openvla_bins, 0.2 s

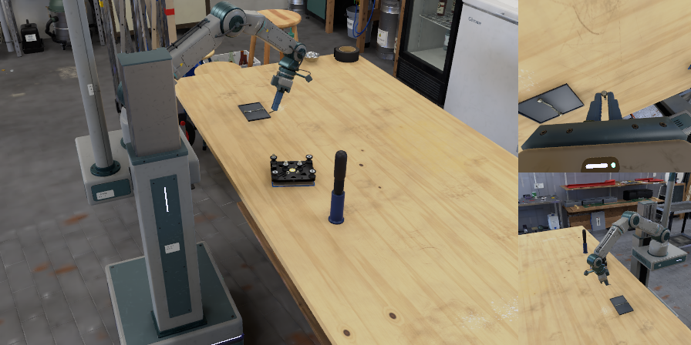R 61 -253 2110, -32 91 28, 11 32 -94, 11. Base. Camera 1006, -1 -84 -54

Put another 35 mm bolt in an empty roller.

136 136 102 125 152 113 0 128 128 128
